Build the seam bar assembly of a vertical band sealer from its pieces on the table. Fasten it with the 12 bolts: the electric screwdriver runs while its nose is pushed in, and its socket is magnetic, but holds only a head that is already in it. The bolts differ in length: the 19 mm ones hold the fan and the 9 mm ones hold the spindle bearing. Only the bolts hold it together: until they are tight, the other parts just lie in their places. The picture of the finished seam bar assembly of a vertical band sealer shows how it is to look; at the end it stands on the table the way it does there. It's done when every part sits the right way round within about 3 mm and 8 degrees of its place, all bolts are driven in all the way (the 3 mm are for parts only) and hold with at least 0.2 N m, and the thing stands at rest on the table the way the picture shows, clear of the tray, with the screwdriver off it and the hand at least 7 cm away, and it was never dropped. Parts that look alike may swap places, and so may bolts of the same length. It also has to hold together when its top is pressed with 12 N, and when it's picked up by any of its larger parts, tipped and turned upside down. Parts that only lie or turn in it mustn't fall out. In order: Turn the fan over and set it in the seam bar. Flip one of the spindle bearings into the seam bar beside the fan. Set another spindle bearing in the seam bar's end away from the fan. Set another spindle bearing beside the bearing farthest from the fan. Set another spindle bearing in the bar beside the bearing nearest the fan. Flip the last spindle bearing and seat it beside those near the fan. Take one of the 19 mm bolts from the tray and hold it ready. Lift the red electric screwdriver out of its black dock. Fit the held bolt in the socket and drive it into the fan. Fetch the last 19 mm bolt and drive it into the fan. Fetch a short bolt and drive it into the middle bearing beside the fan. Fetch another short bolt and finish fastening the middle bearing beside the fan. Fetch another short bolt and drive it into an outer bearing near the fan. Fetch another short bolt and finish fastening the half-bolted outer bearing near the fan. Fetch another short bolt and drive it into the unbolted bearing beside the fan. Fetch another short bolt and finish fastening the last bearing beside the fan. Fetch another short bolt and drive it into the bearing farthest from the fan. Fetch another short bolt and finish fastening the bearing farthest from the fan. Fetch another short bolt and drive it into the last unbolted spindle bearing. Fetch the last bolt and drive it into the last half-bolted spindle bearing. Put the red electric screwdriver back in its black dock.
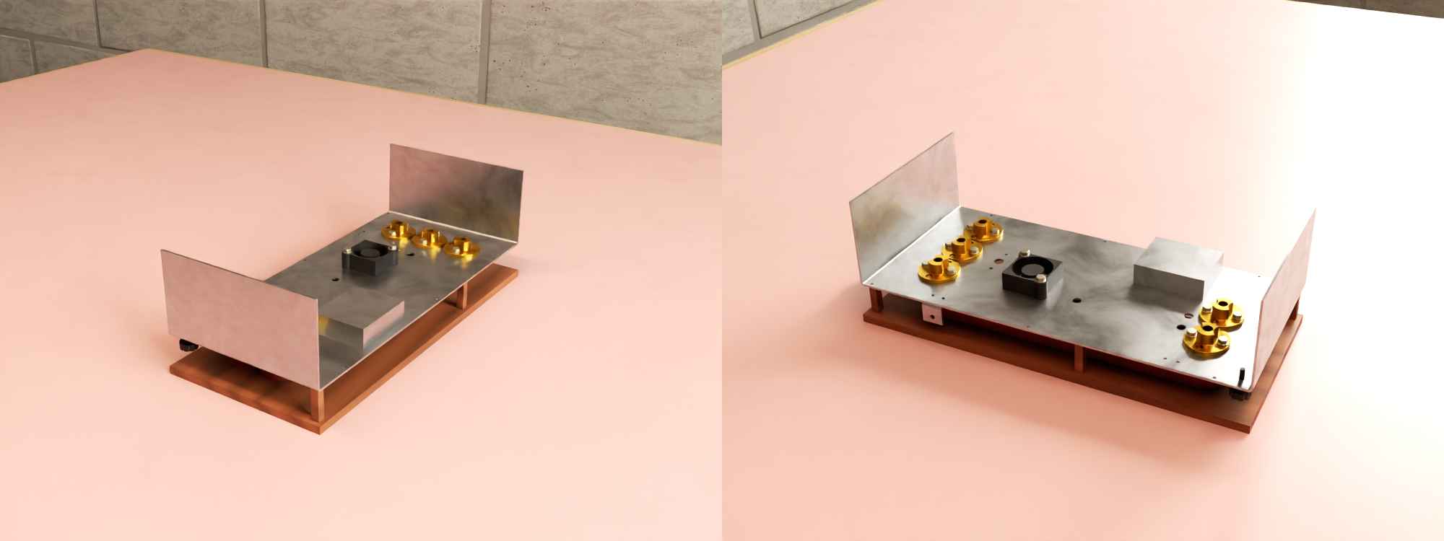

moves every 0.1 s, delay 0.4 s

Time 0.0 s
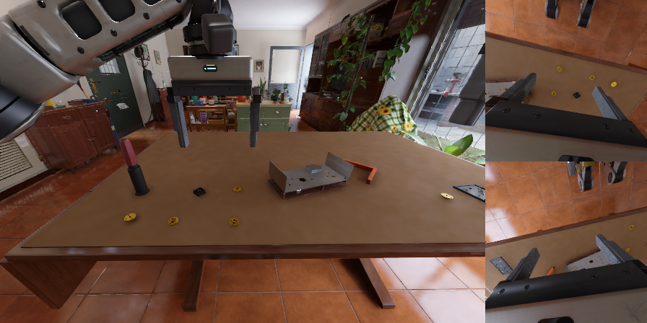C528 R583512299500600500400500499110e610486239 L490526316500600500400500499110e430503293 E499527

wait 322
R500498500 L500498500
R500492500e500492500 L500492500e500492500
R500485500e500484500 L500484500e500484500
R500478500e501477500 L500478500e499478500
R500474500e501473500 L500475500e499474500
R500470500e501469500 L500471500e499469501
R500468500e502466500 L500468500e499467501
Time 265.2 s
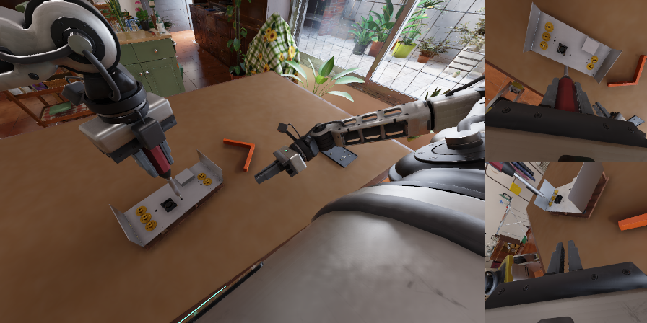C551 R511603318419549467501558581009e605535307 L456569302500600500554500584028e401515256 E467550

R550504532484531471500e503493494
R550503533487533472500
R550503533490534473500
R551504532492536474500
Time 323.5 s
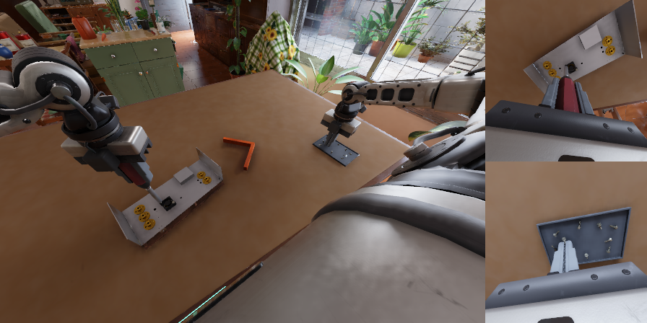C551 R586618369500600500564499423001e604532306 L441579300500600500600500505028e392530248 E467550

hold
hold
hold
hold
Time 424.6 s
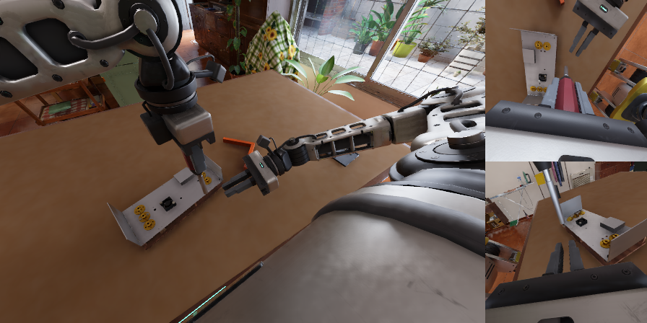C551 R488597304413530461461505592012e597544312 L474563299501600500564499423028e411520264 E467550

R539507540498502476500 L455509498
R540506539499503477500 L457511498
R540506536499503477500 L459514499
R541503534499503477500 L465516499
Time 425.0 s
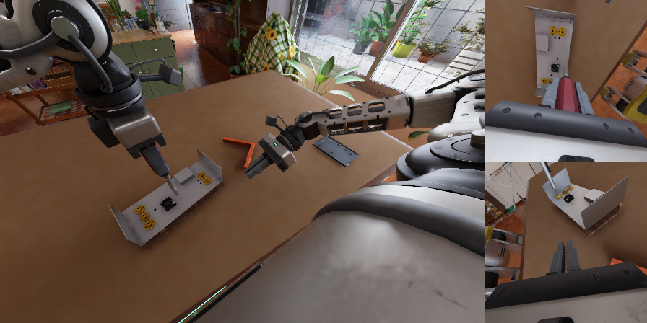C551 R503599319425552459464521591004e600537310 L455565299500600500564500423028e399523255 E467550

R542500532500504477500 L473517500
R543500530502504477500 L483515499
R544502528503505477500 L491511499
R545503526503505477500 L497506499
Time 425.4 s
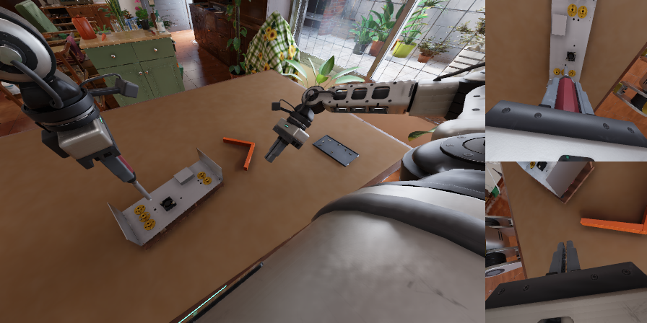C551 R521601335446574460478533592004e600536310 L436570298500600500564500423028e389527244 E467550

R547503525504505478500
R548503524505505478500
R549502524505506478500 L500499500
R549502524506506478500e496498505
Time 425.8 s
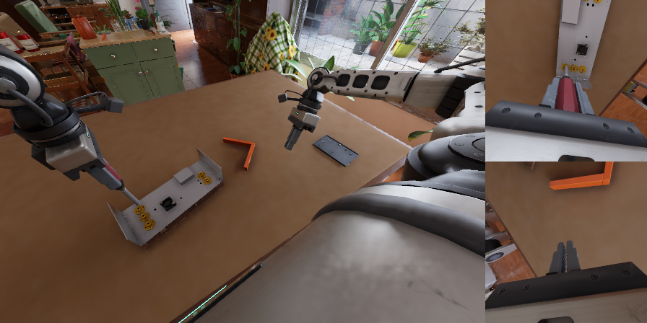C551 R540602348471589464497536593004e598536312 L428577298500600500564500423028e386530239 E467550

R549503524507505479500
R549504523508505480500
R548507522508505480500
R541510519507504483500
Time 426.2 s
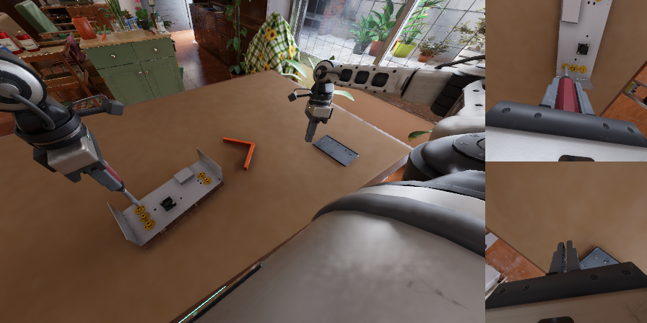C551 R561603359499596471516528594004e597536313 L428578298500600500564500423028e386531239 E467550

R532513515506502488500
R521513510504501493500
R510511505502500496500
R503507502501500498500
